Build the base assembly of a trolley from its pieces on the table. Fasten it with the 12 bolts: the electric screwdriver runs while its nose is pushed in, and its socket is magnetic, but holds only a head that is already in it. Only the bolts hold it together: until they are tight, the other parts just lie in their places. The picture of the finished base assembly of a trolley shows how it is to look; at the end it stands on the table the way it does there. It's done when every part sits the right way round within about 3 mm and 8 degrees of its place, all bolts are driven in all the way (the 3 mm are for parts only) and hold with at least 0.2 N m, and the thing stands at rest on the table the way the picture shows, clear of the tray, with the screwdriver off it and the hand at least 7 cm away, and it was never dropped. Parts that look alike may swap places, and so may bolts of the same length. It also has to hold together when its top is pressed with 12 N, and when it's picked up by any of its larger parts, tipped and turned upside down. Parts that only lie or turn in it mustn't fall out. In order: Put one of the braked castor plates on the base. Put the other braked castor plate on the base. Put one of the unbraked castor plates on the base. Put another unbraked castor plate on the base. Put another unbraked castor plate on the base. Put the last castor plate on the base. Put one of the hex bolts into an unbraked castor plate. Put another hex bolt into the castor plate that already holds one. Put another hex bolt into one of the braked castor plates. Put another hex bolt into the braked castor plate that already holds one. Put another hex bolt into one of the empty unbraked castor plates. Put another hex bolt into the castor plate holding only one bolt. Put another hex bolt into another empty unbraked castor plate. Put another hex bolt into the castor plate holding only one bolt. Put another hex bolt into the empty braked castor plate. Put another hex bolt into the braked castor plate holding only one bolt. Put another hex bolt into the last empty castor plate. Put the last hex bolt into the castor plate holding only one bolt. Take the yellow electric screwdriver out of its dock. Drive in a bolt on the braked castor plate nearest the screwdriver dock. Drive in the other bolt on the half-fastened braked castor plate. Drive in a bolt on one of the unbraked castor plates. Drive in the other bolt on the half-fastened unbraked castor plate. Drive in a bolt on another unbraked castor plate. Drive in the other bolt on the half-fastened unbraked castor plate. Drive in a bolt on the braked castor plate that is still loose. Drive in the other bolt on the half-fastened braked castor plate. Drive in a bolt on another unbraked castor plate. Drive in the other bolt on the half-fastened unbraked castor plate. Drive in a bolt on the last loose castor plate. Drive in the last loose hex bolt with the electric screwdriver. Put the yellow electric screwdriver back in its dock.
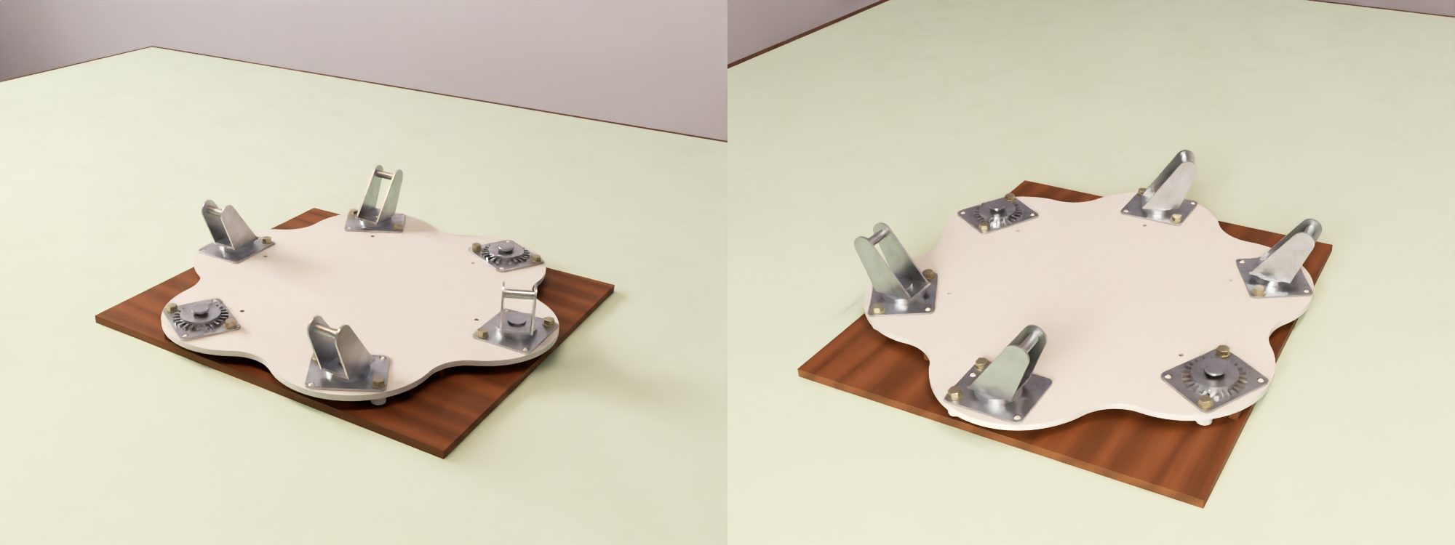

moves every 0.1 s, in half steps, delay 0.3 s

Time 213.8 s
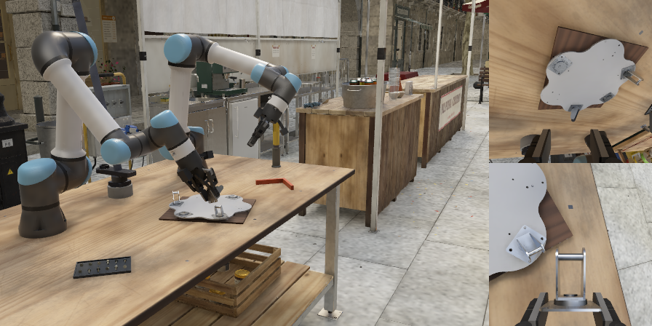C512 R474610637550586508567467433043 L507584715441576472516477404038

R513470591541516479500 L477500406502484538500
R512472583537514481500 L476504423500488531500
R511474574533510483500 L473508441501490524500
R508480556526508488500 L474508463500494513500
